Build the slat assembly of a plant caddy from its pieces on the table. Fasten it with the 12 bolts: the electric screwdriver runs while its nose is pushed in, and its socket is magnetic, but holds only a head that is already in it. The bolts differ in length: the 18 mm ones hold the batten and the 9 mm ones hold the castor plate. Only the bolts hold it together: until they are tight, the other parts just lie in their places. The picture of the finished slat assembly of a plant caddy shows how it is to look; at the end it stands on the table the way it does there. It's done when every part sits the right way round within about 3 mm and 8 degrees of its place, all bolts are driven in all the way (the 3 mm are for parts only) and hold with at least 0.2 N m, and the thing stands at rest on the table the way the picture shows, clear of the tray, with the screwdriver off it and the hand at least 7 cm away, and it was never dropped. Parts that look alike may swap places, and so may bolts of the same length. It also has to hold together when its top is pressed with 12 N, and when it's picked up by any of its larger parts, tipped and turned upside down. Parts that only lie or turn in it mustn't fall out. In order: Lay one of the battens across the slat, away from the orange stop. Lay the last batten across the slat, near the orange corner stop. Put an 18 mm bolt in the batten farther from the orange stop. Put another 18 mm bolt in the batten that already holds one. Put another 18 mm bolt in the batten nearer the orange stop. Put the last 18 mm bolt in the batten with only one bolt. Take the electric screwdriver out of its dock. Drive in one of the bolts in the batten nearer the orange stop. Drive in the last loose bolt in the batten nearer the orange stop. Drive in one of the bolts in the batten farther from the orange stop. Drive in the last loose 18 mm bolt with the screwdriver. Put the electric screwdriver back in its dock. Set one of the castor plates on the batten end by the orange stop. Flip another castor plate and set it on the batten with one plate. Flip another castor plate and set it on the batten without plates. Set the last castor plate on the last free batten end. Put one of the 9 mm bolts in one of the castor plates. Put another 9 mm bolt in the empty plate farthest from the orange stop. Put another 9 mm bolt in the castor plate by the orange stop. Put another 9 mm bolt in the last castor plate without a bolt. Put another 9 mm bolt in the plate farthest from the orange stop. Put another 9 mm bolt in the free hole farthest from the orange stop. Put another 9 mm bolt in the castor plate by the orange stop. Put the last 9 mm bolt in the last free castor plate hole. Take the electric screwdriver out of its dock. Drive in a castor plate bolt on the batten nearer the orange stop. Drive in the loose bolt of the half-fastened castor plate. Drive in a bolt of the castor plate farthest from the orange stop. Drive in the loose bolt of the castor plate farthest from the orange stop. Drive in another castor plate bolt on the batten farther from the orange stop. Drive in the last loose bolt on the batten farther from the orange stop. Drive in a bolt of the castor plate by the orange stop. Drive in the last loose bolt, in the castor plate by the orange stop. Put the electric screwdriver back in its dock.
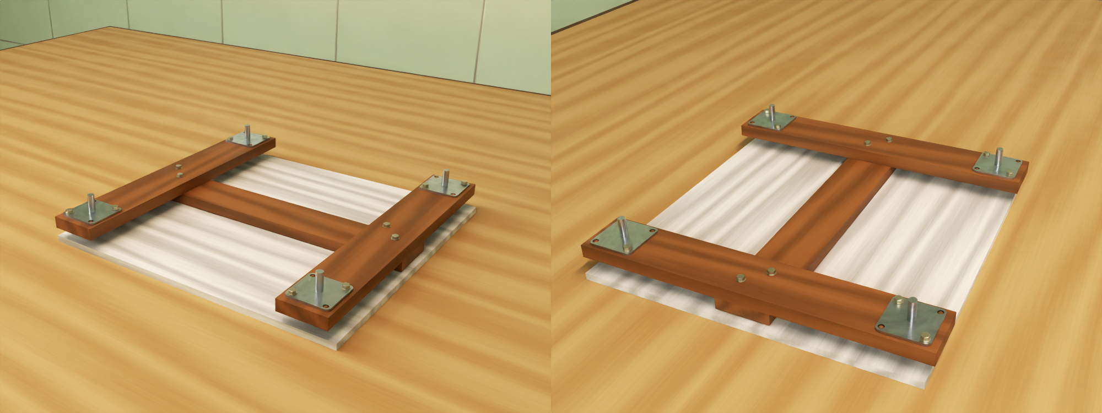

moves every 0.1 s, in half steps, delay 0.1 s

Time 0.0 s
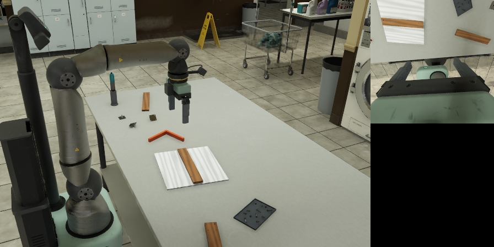C527 R495635532500600501542501409110e415583489

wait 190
R504510491500508500500
R511524474500520500493
R520540453500532500500
R531554438500544500496
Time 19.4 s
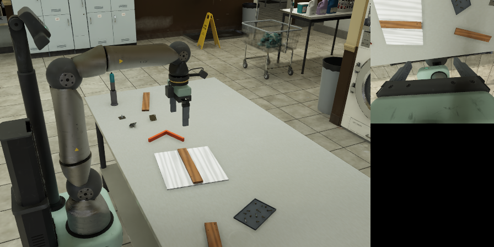C527 R497639528500600501532501405103e415583489

R533562430500552500500
R532564429500554500495
R531562429500554500500
R530562432499554498496
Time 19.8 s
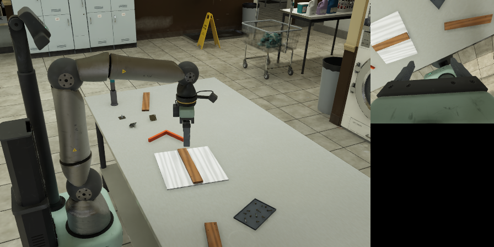C527 R504652512499600501492501400094e418583489

R530562432499554498500
R531566434500554500496
R532570433500552500500
R531566431499552498495
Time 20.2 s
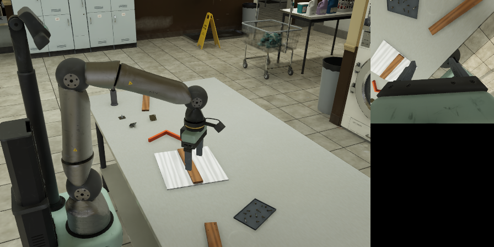C527 R510665499500600501456501410086e423583489

R533564430499554498500
R535564429500554500496
R532564429500554500500
R531560429499552498496
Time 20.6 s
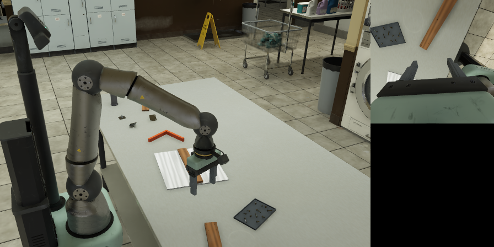C527 R518682481500600501420501440077e439585488

R531558434499550498500
R531556438500548500500
R527548447500542500500
R519540458499534498497
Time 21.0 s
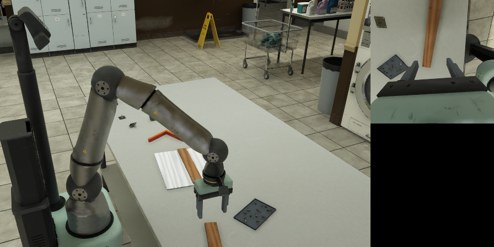C527 R524694468501600501405501470073e449588486

R512528471499524498500
R509518482500514500500
R505510488500508500500
hold
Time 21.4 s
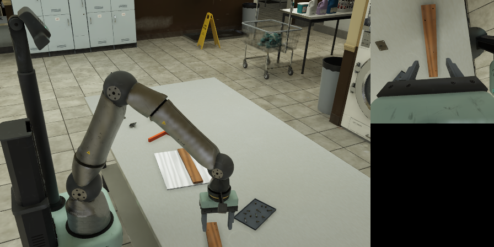C527 R527700461501600501401501490070e456591484

hold
hold
hold
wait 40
R500506500500500500497
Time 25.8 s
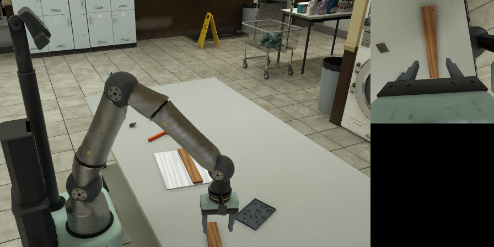C527 R528701461501600501400501491070e457591484

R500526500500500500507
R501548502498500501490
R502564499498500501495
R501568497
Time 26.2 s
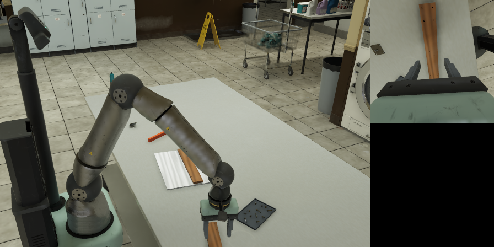C527 R528710461500600500400500491062e462594484

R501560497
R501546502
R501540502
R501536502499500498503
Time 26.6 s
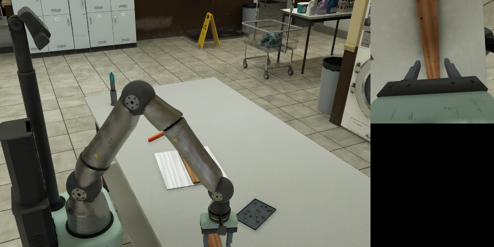C527 R528721461501600500400501491062e468598483

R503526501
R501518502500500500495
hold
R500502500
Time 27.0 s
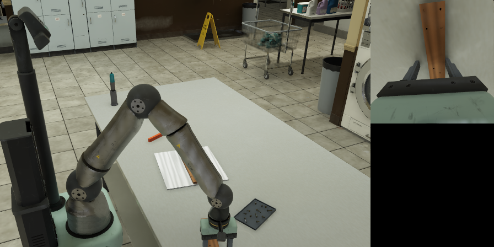C527 R528726461501600500400501491060e472600483

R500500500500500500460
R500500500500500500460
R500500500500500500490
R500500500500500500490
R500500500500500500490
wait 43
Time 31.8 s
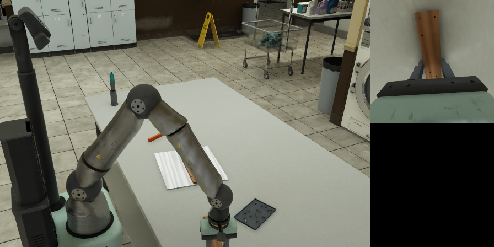C527 R528726461501600500400501491043e472600483

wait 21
R500496500
R499476503500496500500
R498452508500488500500
R495430525500474500500
R492424545500462500500
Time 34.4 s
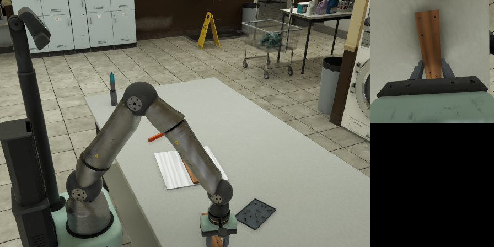C527 R528721462501600500401501487043e468598484

R489440565500454500500
R490462580501448502500
R489482590501444502500
R487494595500444500500
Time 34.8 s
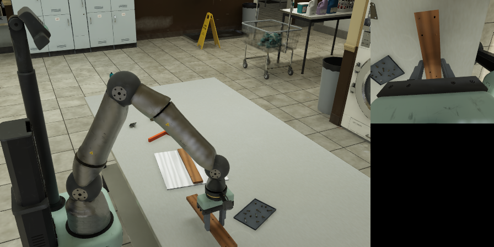C527 R526707478501600500414501449043e456591489

R486498598500446500500
R484498599503446501500
R486500598503446501500
R491500598500446500500e503502514
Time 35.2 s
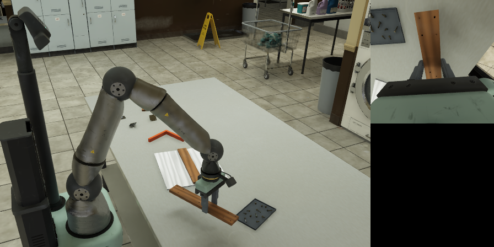C527 R523707497501600501439501420043e454590492

R491500602500444500500
R488498601500446500500
R485500601500446500500
R487502595501448502500
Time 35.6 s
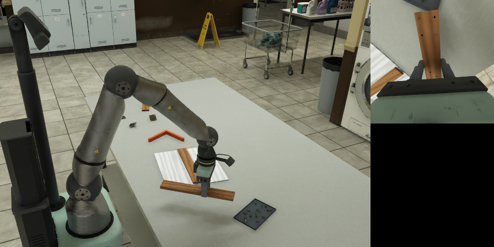C527 R520707523501600500483500401043e455591498

R490508580503456501500
R493518565502464499500
R497528545500472500500
R497534529500478500500
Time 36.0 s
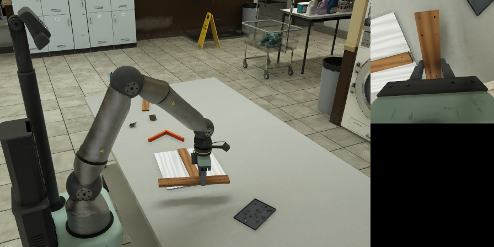C527 R518710539500600501516501401043e460594503

R498528517502486499500
R498520510500494500500
R500510504500498500500
hold
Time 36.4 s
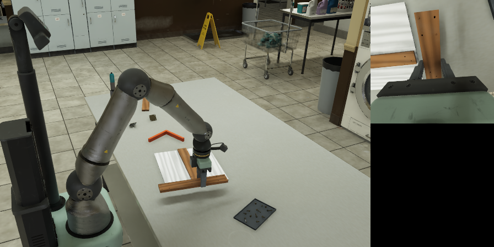C527 R518715543500600501524501403043e463596504

hold
R500500500
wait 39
R501500506
R505504522
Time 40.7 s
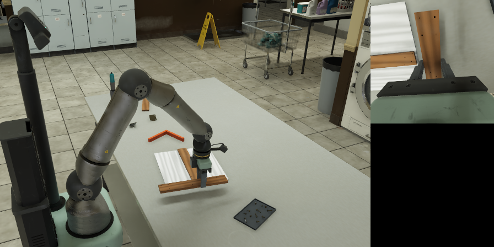C527 R518716543500600501525501403043e463596504

R507508539
R509510552499498498500
R510510553501498497500
R511512551
